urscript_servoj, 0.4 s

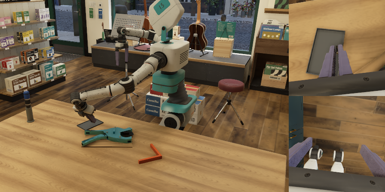R joints 103 19 -84 82 -79 102 -115, 485 -64 262, 0 0 -100, -1 -100 0, 128. L joints 15 76 -19 50 111 -99 56, 325 573 45, 2 -58 -81, -100 -2 -1, 8. Torso joints 325. Base. Camera -690 1866 868, 42 -83 -37, -89 -45 1
servoj([1.7910, 0.3237, -1.4647, 1.4242, -1.3870, 1.7728, -2.0055]) # right
rq_move(0) # right
servoj([0.2637, 1.3270, -0.3311, 0.8802, 1.9429, -1.7255, 0.9704]) # left
rq_move(239) # left
set_torso([0.325])
set_base([0.000, 0.000, 0.0000])

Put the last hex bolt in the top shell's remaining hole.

servoj([1.7906, 0.3249, -1.4643, 1.4253, -1.3867, 1.7723, -2.0055]) # right
servoj([0.0550, 1.5341, -0.3561, 1.2430, 1.9355, -1.5887, 0.7298]) # left
rq_move(255) # left
set_base([0.000, 0.000, 0.0001])
